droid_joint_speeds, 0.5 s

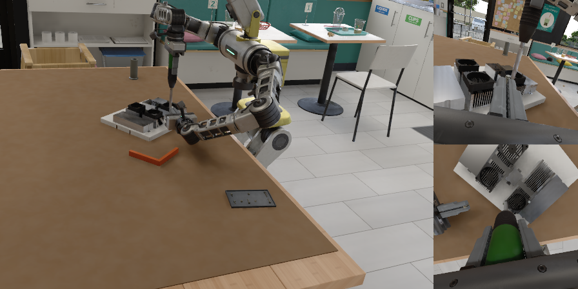R joints 107 18 -82 104 -72 98 -92, 356 -10 241, 1 0 -100, 0 -100 0, 37. L joints 67 62 -102 102 8 50 -128, 381 98 109, 0 -100 1, -100 0 0, 2. Torso joints 322. Base. Camera 946 1704 818, -39 -81 -44, -92 38 11

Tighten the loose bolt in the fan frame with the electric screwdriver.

[0.01, 0.34, 0.05, 0.24, 0.06, 0.06, -0.07, 1.00, -0.01, -0.01, 0.00, -0.02, 0.00, 0.01, -0.01, 0.96, 0.006, 0.000, 0.000, 0.000]
